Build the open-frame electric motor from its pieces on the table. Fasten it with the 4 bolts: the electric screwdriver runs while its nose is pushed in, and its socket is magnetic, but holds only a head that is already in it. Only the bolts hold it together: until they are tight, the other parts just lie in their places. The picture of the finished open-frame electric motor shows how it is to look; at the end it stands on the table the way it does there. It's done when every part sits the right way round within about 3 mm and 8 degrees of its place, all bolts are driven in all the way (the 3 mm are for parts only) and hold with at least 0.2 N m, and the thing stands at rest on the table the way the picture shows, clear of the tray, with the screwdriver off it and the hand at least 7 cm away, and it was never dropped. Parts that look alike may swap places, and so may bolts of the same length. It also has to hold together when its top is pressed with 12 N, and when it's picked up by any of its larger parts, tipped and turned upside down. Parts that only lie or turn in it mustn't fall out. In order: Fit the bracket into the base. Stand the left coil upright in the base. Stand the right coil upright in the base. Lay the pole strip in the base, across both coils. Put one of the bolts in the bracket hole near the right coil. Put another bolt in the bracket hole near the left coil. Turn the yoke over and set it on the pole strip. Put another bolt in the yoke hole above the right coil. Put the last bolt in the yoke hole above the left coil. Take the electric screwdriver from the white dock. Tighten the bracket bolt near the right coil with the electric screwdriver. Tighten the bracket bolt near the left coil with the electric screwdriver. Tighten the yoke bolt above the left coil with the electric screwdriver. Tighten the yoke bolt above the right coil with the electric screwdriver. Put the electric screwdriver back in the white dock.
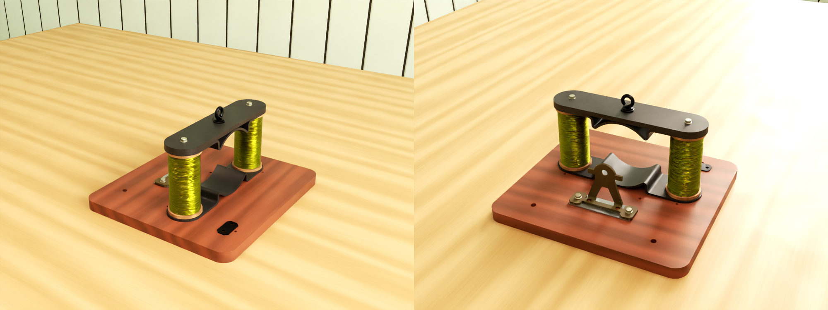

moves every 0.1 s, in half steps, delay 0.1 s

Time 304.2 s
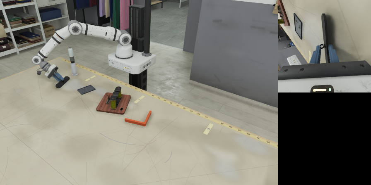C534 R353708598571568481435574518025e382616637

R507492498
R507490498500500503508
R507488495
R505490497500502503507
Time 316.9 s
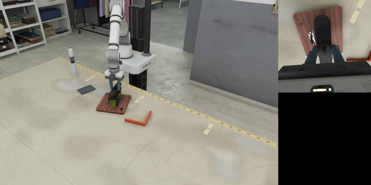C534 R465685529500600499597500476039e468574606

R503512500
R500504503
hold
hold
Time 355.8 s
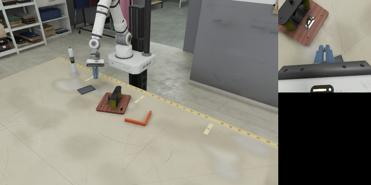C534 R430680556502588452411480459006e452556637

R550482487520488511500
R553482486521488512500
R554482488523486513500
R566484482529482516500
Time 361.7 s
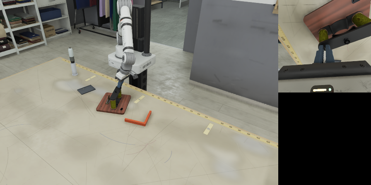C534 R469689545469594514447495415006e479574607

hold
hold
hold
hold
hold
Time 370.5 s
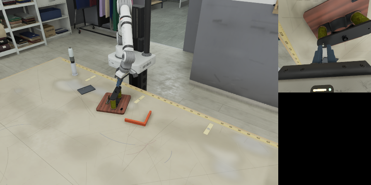C534 R467685545466593513454496411012e478572608

R445480501520442511500
R438484506524440512500
R436490509528440513500
R433494512531440515500
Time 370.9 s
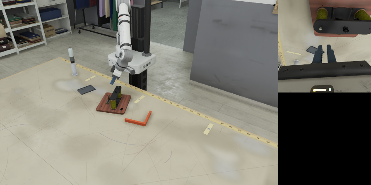C534 R455681545454588510494508401012e476570610

R434500518534440515500
R433502522538444513500
R434502526540446512500
R437506529542448511500
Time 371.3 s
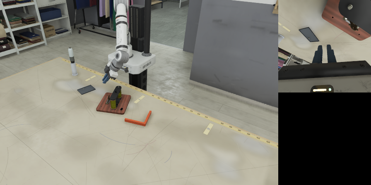C534 R441681549441580510533534412012e473570610

R439506530545448511500
R441510531546450510504
R443512531548452508500
R445514532549452509500
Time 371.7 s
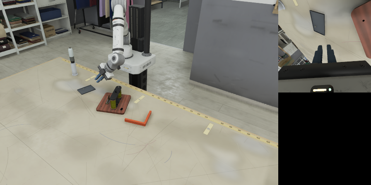C534 R430683554433573510555559440012e470570610

R448514532551454508497
R451516535552454506500
R455516533553456505500
R457518530553456505500
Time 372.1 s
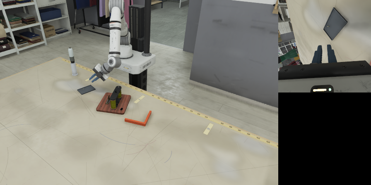C534 R418686561424564511564577493013e466572608

R460520529553456505500
R460522529554458503500
R464522528553458502500
R470522524553458502500
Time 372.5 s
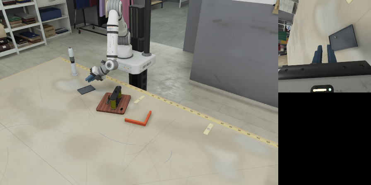C534 R410690567419558510557573536013e462575605

R475522521554458500500
R478524518556458502500
R480524515554458500500
R481524513554458500500
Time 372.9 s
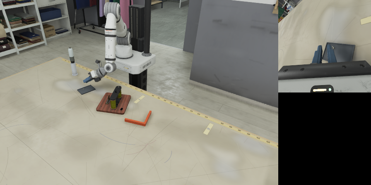C534 R404696572416553506535547581013e459578603

R484524507553458502500
R486526504550458502500
R492528501543464502500
R496530499533472501500
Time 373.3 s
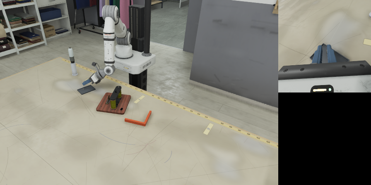C534 R401702573414551499507513599013e456582600

R498526499520484501500
R498520499
R500510500500498500500
R500504500
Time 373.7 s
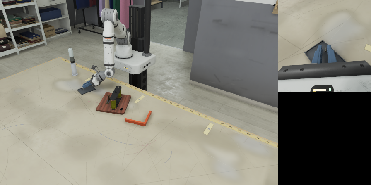C534 R400707573414551497497501600013e455586596

hold
hold
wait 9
R496506502
R492512501
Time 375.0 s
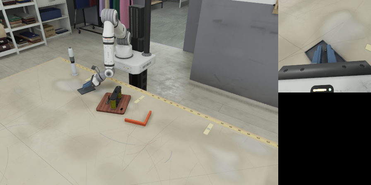C534 R400707573414551496497501600013e454586596

R489518501501502498500
R487520503
R492516504
R496508502
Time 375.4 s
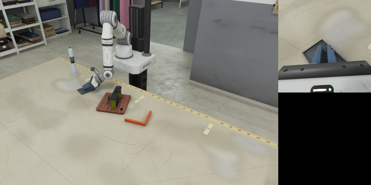C534 R398710573414551498498501600013e452589594

R500504500
R500502500500500500487
hold
hold
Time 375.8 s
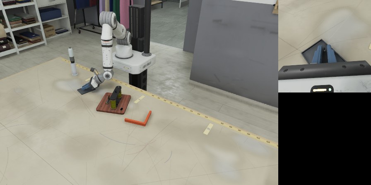C534 R398711573414551498498501600013e452590594

R502502501500500500500
R500502500
hold
hold
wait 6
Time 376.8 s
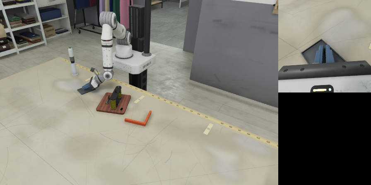C534 R398711573414551498498501600006e452590594

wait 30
R500498500
R500492500
R507478495500506497500
R517464486498516493500
R534452468497526485500
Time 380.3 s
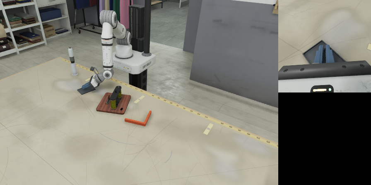C534 R398708573415552500500501600006e453588595

R551448451493532476500
R566450438488532467500
R575454434485528462500
R578460430482522459500
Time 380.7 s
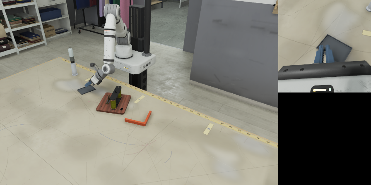C534 R410698562427567514522505597006e459580601

R581464424480518458500
R583468421480514455500
R582468420478512454500
R581468417477510453500
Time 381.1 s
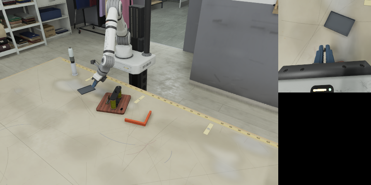C534 R427690546453587511536508593006e462574606

R585470415477508450500
R588476415475506446500
R587478413473506444500
R579484420473506444500
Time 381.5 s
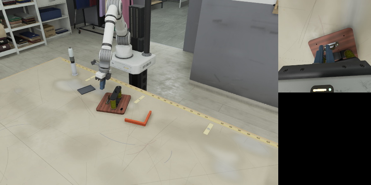C534 R446684529487599496544509589006e462573607

R573494430473508444500
R555508449478508454500
R533520470484508469500
R514526486491504482500
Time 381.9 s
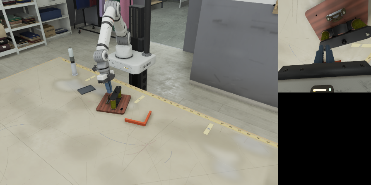C534 R459683516521596480552506585006e459576605

R505524497
R500514500
hold
R499502502
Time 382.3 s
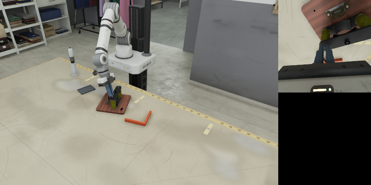C534 R460687515525594477553506585006e458578603

hold
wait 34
R502502501
R504504501
R504506501
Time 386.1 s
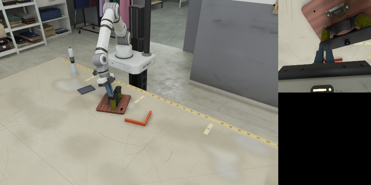C534 R460687515525594478553506585006e458578603

R504508501500500497500
R503508500
R500506500
R500506500
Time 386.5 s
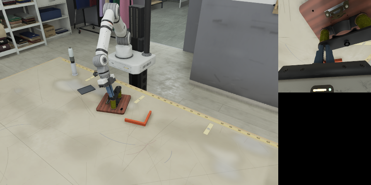C534 R461689515527594477553505585006e458579602

hold
hold
hold
hold
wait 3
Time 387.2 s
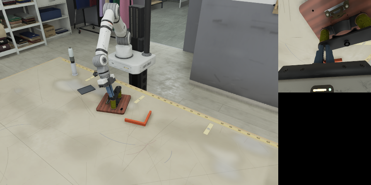C534 R461689515527594477553506585006e457579602

R498506499
hold
R500504497
hold
R503504500
hold
